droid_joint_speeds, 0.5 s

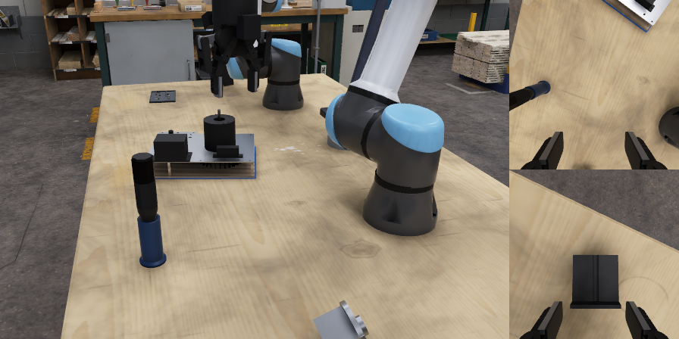R joints -89 -11 140 132 88 -24, 204 -749 101, 2 -5 -100, -91 -42 0, 65. L joints -18 -25 116 91 90 -88, 399 392 301, 1 1 -100, -94 -34 -1, 64. Camera 562 1199 510, -22 -88 -41, -97 24 0

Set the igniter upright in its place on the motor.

[0.00, 0.17, 0.08, 0.25, 0.00, 0.00, 0.24, 0.00, 0.00, 0.00, 0.00, 0.00, 0.00, 0.25]
